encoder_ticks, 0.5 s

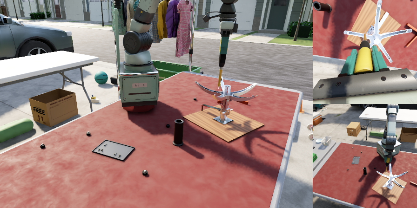R joints 42 17 4 101 -1 62 -14, 349 -306 375, 0 0 -100, 39 92 0, 34. Camera -134 -1239 548, 18 90 -40, 98 -19 1
2520,2240,2091,3203,2038,2751,1885,34

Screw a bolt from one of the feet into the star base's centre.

2473,2287,2087,3156,2041,2745,2005,0
